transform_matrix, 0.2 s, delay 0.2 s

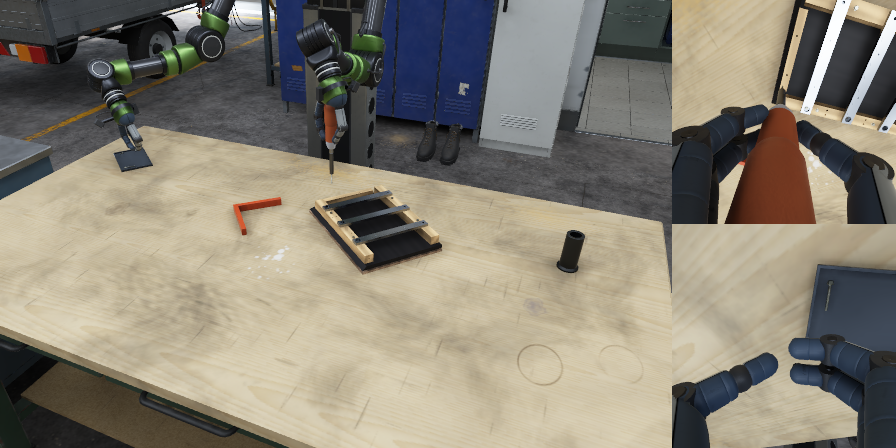R 578 -384 72, -5 21 -98, -50 -85 -16, 8, tips 0 -13 130, 12 12 130, -12 11 131. L 574 260 219, -1 -2 -100, 54 84 -2, 19, tips 0 16 144, 12 -21 146, -12 -19 146. Base. Camera 1759 776 764, -78 -33 -53, -39 92 0
right matrix: 0.863 -0.502 -0.051 0.578 -0.482 -0.850 0.213 -0.384 -0.151 -0.159 -0.976 0.072; gripper: 0.008; thumb: 0.000 -0.013 0.130; index: 0.012 0.012 0.130; middle: -0.012 0.011 0.131
left matrix: -0.842 0.540 -0.009 0.574 0.540 0.841 -0.018 0.260 -0.002 -0.020 -1.000 0.219; gripper: 0.019; thumb: 0.000 0.016 0.144; index: 0.012 -0.021 0.146; middle: -0.012 -0.019 0.146
base: 0.000 0.000 0.000

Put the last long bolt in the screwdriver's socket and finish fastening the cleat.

right matrix: 0.855 -0.509 -0.105 0.572 -0.498 -0.860 0.111 -0.431 -0.147 -0.042 -0.988 0.052; index: 0.012 0.011 0.130
left matrix: -0.841 0.540 -0.019 0.574 0.540 0.842 0.002 0.267 0.017 -0.008 -1.000 0.196; gripper: 0.004; thumb: 0.000 -0.003 0.136; index: 0.012 -0.002 0.139; middle: -0.012 -0.003 0.140
